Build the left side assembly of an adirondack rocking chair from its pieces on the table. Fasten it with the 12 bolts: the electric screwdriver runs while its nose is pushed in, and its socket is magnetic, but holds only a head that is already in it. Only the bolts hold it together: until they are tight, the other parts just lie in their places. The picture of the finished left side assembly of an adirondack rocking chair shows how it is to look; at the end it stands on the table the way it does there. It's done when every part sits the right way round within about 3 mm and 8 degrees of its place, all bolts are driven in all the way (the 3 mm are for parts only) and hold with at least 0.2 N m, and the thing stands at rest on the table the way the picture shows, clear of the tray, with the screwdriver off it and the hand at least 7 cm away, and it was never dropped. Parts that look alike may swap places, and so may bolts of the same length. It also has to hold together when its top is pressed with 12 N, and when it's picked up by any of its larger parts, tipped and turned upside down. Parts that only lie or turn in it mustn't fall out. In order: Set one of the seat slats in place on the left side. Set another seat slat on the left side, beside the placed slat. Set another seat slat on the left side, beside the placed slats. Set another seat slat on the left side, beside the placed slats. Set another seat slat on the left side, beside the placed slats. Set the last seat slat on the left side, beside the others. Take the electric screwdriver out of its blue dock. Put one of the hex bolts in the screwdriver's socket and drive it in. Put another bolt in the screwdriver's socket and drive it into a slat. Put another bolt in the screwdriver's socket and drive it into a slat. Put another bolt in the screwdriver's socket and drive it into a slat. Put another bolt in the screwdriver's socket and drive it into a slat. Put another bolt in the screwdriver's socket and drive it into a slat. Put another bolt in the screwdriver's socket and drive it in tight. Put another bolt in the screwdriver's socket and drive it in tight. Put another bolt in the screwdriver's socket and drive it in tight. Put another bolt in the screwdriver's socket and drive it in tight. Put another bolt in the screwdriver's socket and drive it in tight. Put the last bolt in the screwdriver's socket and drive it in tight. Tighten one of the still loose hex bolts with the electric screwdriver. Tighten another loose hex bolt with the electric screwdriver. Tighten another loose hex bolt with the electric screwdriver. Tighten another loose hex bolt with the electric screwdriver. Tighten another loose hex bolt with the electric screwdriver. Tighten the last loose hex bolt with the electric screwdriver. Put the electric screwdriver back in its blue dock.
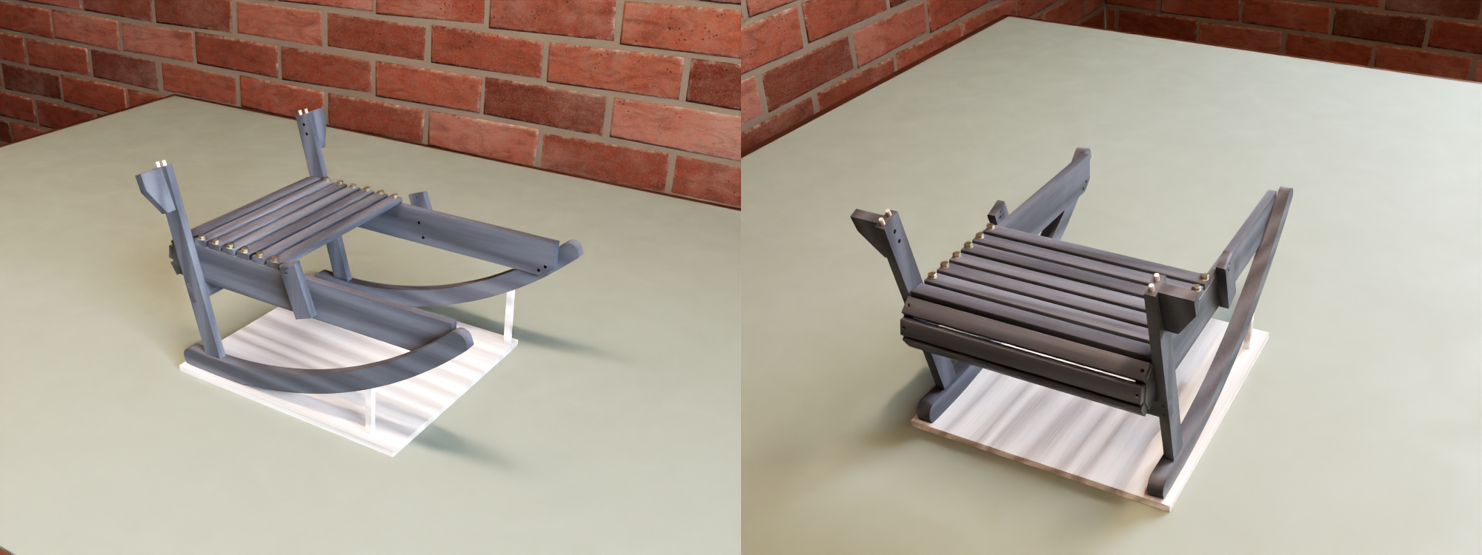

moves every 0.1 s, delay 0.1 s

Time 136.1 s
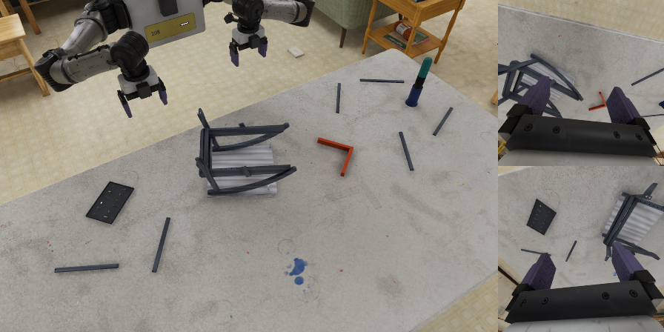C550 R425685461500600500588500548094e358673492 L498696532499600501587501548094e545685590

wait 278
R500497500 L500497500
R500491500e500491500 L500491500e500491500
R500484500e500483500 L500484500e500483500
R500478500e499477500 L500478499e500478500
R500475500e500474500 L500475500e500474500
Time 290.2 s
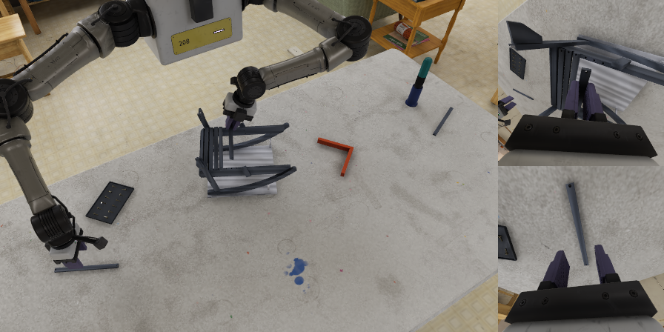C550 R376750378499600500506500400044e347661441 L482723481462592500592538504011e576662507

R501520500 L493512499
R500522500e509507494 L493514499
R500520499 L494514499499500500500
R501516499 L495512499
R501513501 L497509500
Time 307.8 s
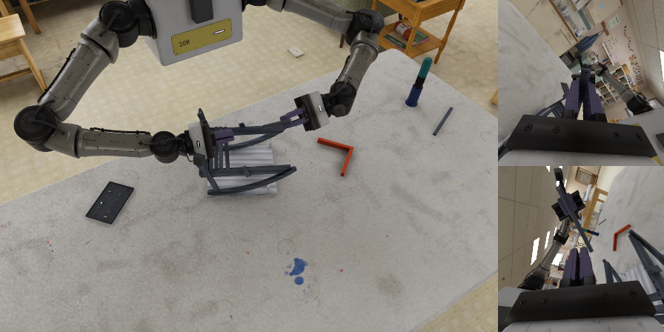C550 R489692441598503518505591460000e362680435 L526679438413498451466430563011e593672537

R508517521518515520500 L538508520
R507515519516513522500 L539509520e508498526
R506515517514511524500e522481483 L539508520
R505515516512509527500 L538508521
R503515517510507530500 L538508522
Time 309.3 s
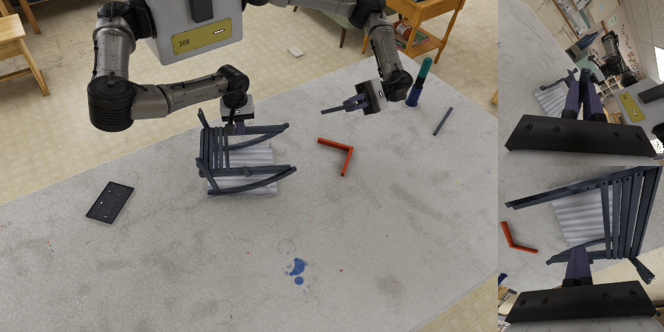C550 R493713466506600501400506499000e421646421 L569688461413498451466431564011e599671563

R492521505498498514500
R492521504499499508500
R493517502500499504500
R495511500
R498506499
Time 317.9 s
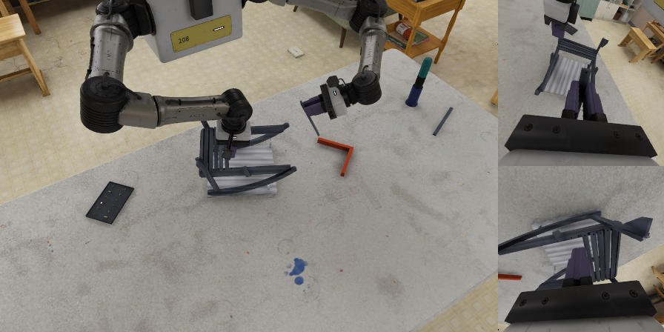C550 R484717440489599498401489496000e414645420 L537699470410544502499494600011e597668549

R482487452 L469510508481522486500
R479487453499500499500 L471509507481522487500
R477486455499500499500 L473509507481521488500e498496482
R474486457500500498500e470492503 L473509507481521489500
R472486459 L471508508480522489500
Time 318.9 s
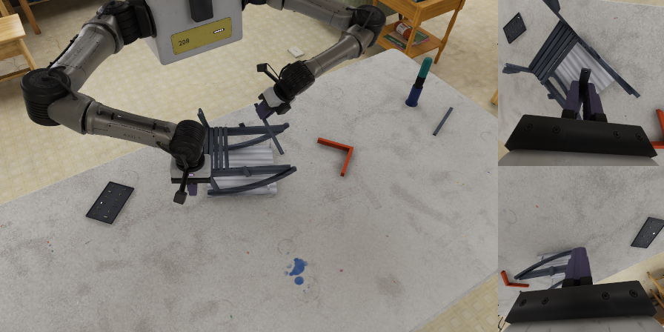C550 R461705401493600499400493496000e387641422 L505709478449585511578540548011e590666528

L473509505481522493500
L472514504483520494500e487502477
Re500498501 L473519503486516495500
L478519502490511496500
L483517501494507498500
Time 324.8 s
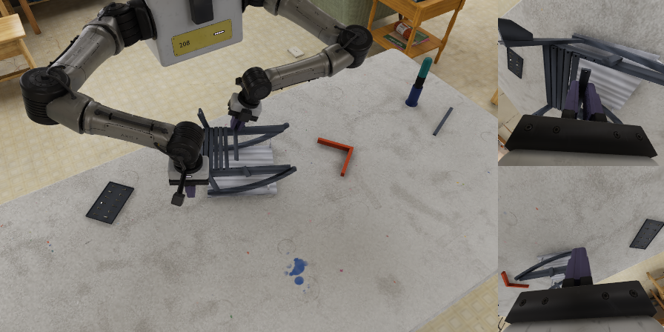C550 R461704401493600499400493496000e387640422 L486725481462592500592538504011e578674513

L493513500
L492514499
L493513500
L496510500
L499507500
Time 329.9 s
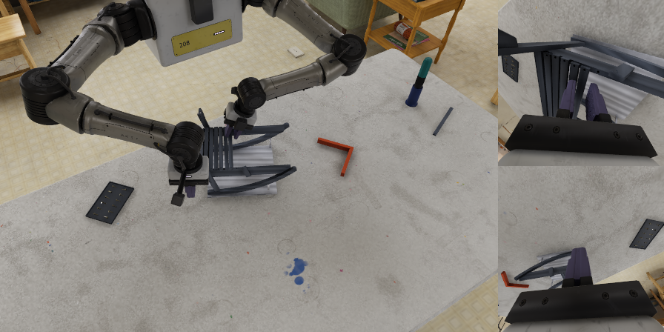C550 R461704401493600499400493496000e387640422 L483732481461592499592539503020e576678512

L511475494500496502524
L515474487500491503500
L519475479500486506500
L525482473500480508500
L530490472501476509500e516498524
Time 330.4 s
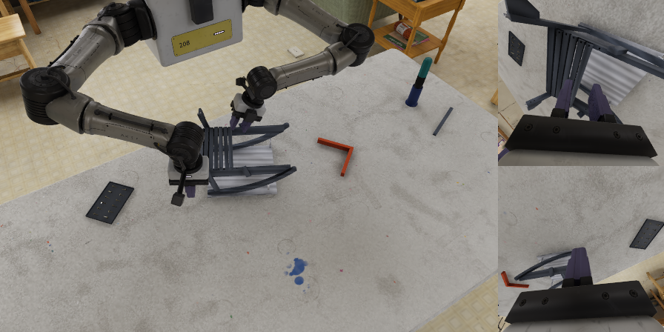C550 R461704401493600499400493496000e387640422 L489720475457590493589544516034e582673517

L537498475502474509500
L543504479502475508500
L547509486503476506500
L549512493504478505500
L549513499504480504500
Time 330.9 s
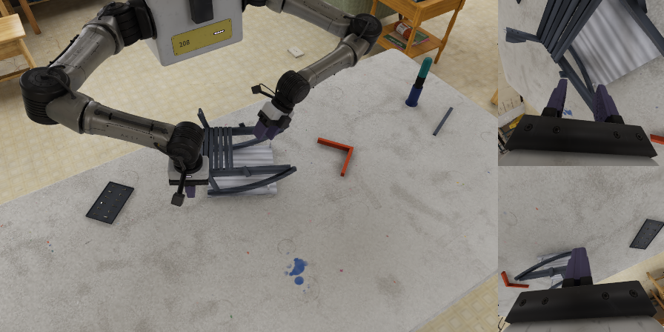C550 R461705401493600499400493496000e387640422 L513719462451583473562554557044e592675536

L548512503504482503500
L547514508505483503500e510496532
L547516512506483502500
L547516516506483502500
L545515519505484502500
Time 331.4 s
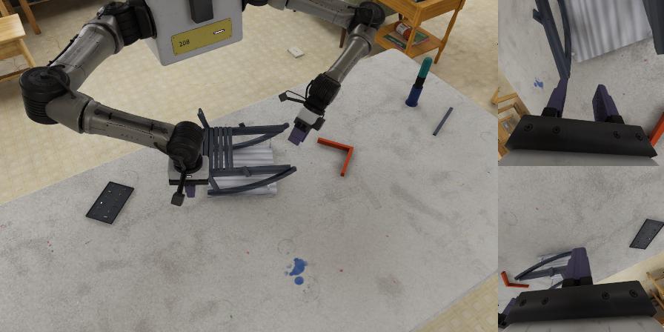C550 R461704401493600499400493496000e387640422 L540727465457584466535550579044e597674555

L543514522505485501500
L541514524506486501500
L541514526506487501500
L542514528506487501500
L542513530506487501500
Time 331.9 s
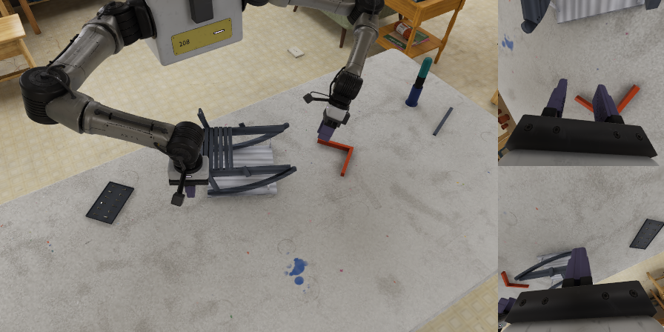C550 R461704401493600499400493496000e387640422 L563735478465586464510542590044e599671573

L541512531506487501500
L539511532506487500500e500488526
L538509533506488500500
L537507535506488500500
L536507538506488500500
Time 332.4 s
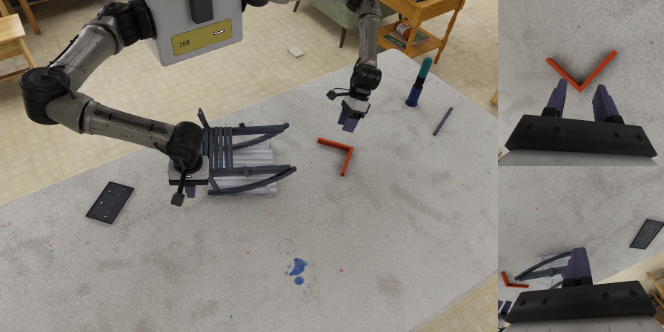C550 R461704401493600499400493496000e387640422 L585741496472590466487532594044e599666588

L535506539506488500500
L535504540506489500500
L534503540506489500500
L534502541506489500500
L532501541506489500500
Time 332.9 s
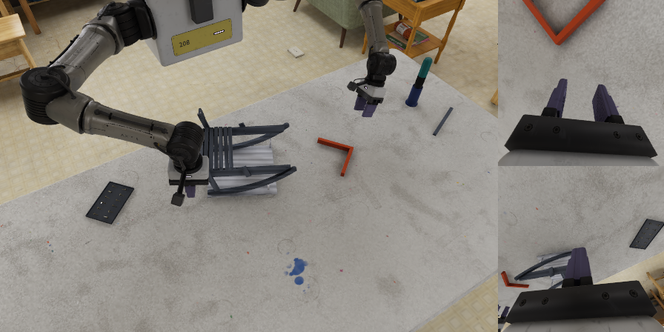C550 R461704401493600499400493496000e387640422 L605743517479593471466521592044e596660602

L531499542506489500500
L529496542506489499500
L528494543506489499500
L528493544505489499500
L528492544505489499500
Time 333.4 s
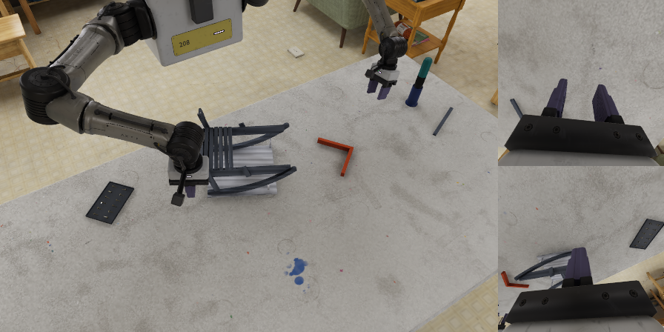C550 R461704401493600499400493496000e387640422 L621742541485596477448512584044e591653613

L527491542506490500500
L525489539505491500500
L525486539505490499500
L526482541505490499500
L526480543505490499500
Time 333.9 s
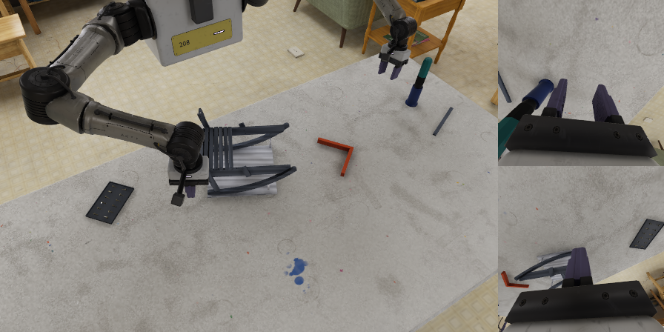C550 R461704401493600499400493496000e387640422 L636735564490598484432505573044e587648620

L524479543505490498500e491494513
L522478542505489498500
L522477541505489499500
L522474540505490499500
L521472538505490499500
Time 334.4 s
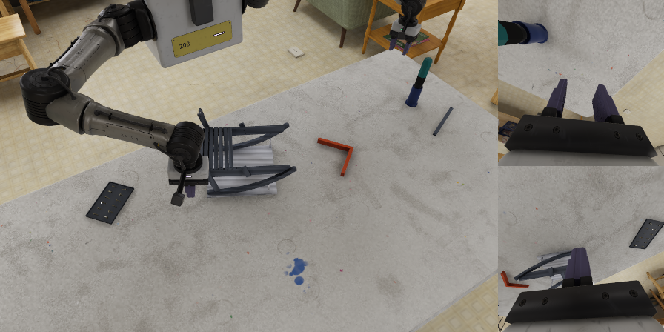C550 R461704401493600499400493496000e386641422 L649723587494599491419501559044e583644625

L520469536504490498500
L519468533504490498500e497498505
L517472528503492499500
L515478522503493499500
L510485516503495499500
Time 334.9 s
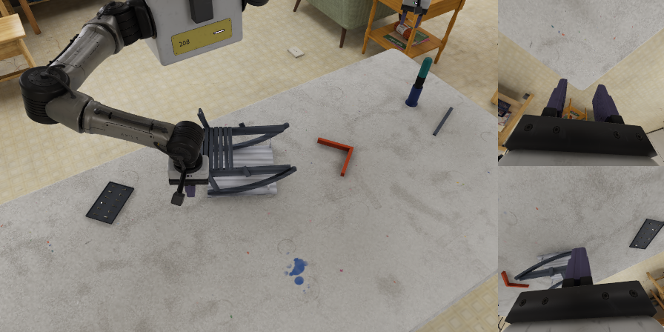C550 R461705401493600499400493496000e387640422 L659707605498600497410499544044e583642626

L506490510501497499500
L503496505
L501499501
hold
hold
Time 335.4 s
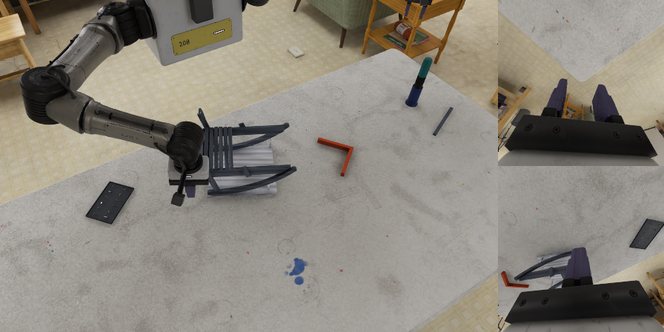C550 R461704401493600499400493496000e387640422 L662703608499600498408499540044e583642626

hold
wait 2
B503500496
B514500484
B529500467
L502500494500500500500 B543501451
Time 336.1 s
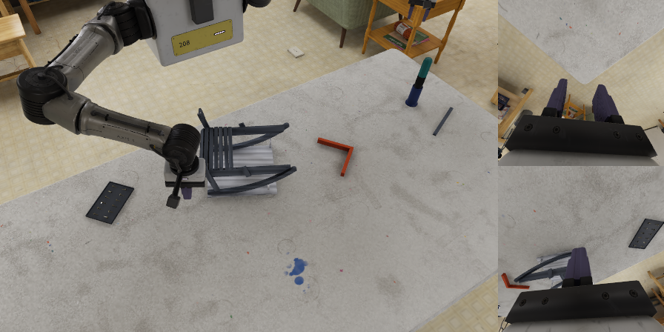C550 R456705397493600499400493501000e383640420 L667703594499600499411499545044e589642615

B551503442
B552505440
B546507446
B534507459
B519504477
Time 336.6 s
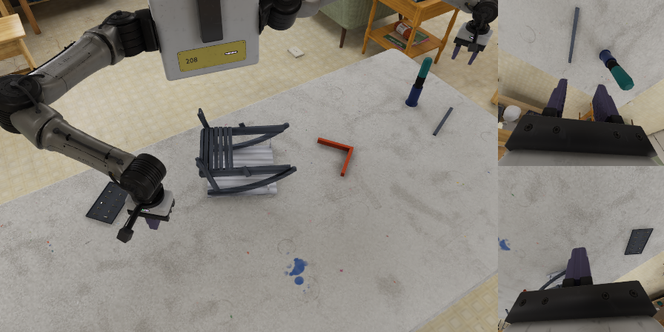C550 R439704375493600500403493521000e372640415 L685703526498600499421499562044e613642563

hold
L498501505
hold
hold
hold
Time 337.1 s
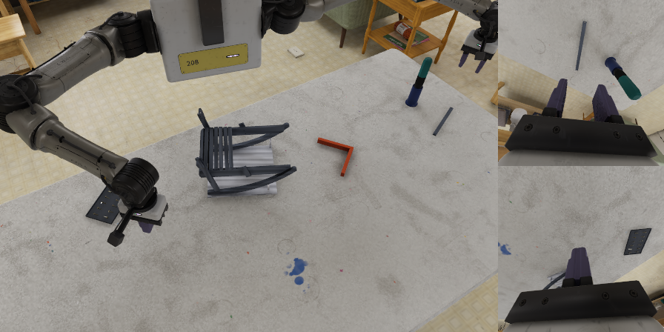C550 R437705375493600501403493523000e371640415 L685703523498600499422499563044e614642561

hold
hold
hold
hold
hold
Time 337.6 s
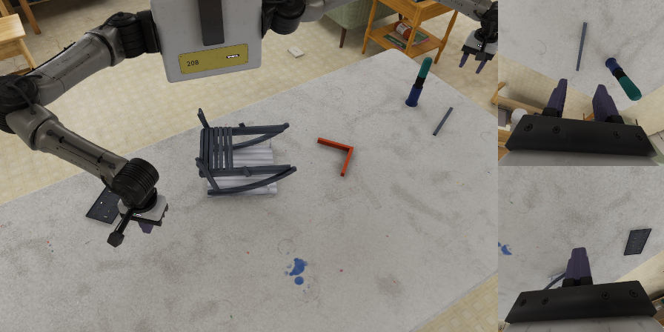C550 R437704375493600501403493523000e371640415 L686703523498600499422499563044e614642561

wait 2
L500501500
L500505500
L500511500
L500519500
L500526500
L500535501
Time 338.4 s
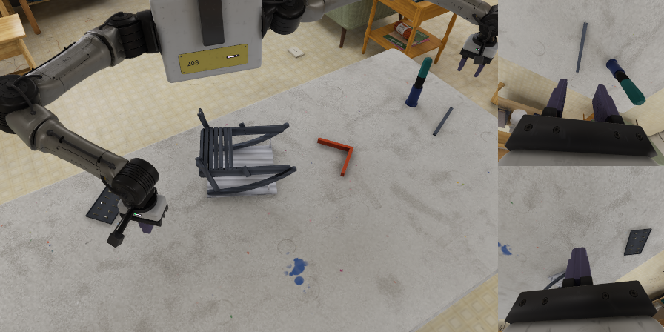C550 R437704375493600501403493523000e371640415 L686708523498600499422499563044e615643560

L501543502
L500548503
L500550503
L500546503500499500500
L500540502
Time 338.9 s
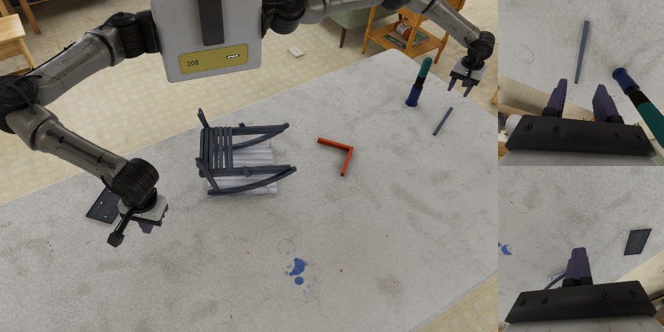C550 R437704375493600501403493523000e371640415 L686734524498600499422499562044e618652550

L500533501
L500525500
L500516499
L501509499
L501504500
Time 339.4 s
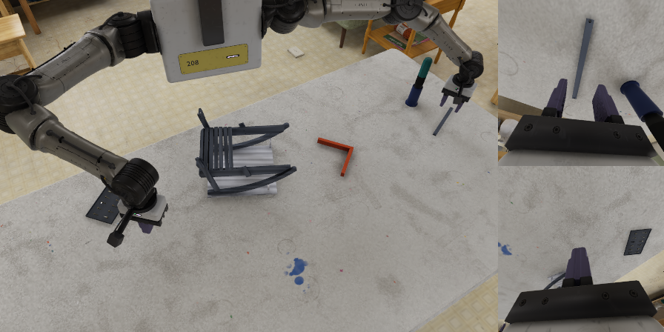C550 R437704375493600501403493523000e371640415 L686748524498600499421499562044e619658543

hold
hold
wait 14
L500501500500500500484
L500503500
L501507500
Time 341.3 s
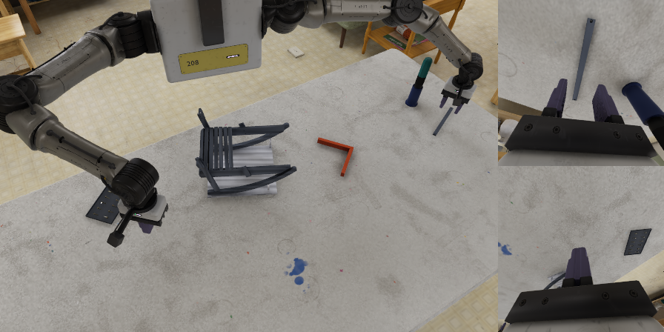C550 R437704375493600501403493523000e371640415 L686750524498600499421499562040e619659542

L501514500
L501520499
L500522498
L500521498
L500518500
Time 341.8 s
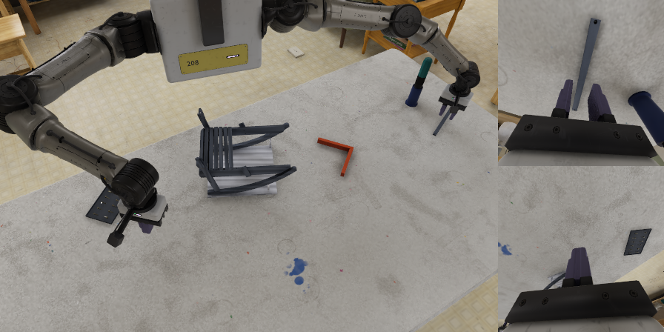C550 R437704375493600501403493523000e371640415 L686759524498600499421499562028e619666537

L499515500
L499511500
L500509500
L501506500
L501504500
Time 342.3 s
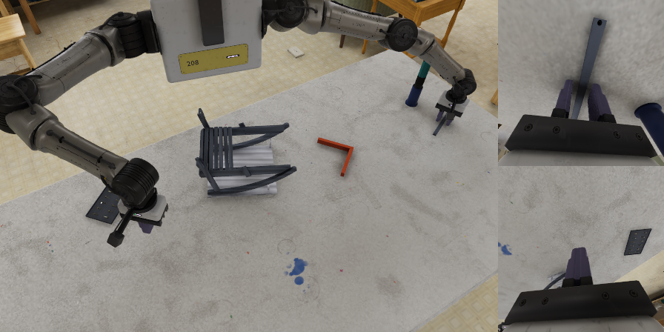C550 R437704375493600501403493523000e371640415 L686766524498600499421499562028e617676532

hold
hold
hold
L500500500500500500472
hold
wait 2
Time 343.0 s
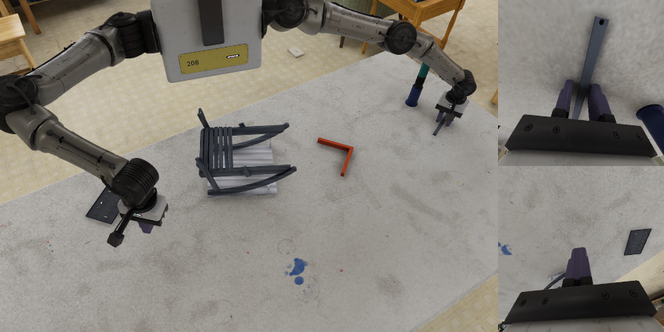C550 R437704375493600501403493523000e371640415 L686766524498600499421499562020e617677531

hold
hold
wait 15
R501500500500500500536
R505500502501501499500 L500498500
R511500505503502497500 L500495500
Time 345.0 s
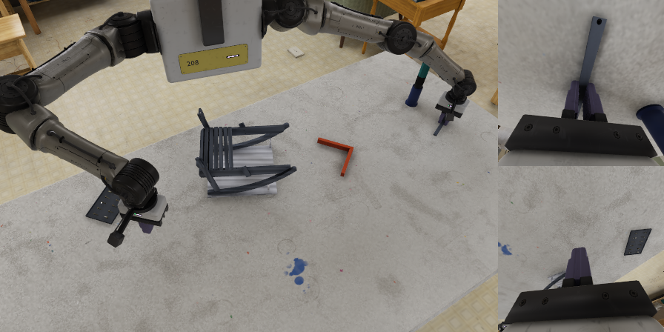C550 R438704375494600501403493523000e372640414 L686766524498600499421499562011e617676531

R518499509505504495500 L500488501
R526499512507506493500 L499481500499501500500
R536498516510509489500 L495474498498501501500
R543498519514511485500e512510494 L489471493497501502500
R545496521517513482500 L483472488496501503500
